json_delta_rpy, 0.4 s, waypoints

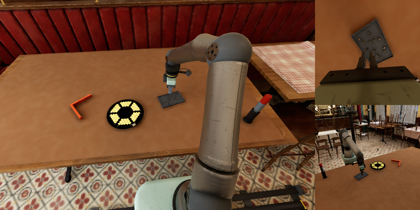R 606 -7 52, 0 0 -100, -98 21 0, 10. Base. Camera 9 141 652, 63 -7 -77, -12 -99 0

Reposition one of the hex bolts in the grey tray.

{"arm": {"position": {"x": -1.1, "y": -6.2, "z": -38.0}, "rotation": {"roll": 0.0, "pitch": -0.3, "yaw": -0.9}}}
